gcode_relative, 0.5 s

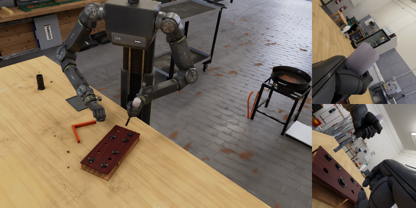R 468 -28 854, 52 37 -77, 41 69 60, 3, tips 14 28 91, 15 51 92, 5 37 62, -8 34 56, -18 32 50. L 492 99 988, 68 -70 20, -73 -66 17, 0, tips 29 -55 85, 17 -31 59, 5 -29 58, -7 -26 55, -18 -25 53. Base. Camera 1541 431 1787, -81 -14 -57, -22 97 8

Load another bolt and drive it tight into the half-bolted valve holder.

T1 G91 G1 X-42.1 Y-29.9 Z-10.7 A-3.7 B-2.8 C18.9 S2.7
T2 G91 G1 X-25.3 Y21.2 Z4.3 A-9.0 B5.5 C6.7 S0.0
T2 M100 (ring) -0.9 0.1 0.9
T2 M100 (little) -1.0 0.0 0.0
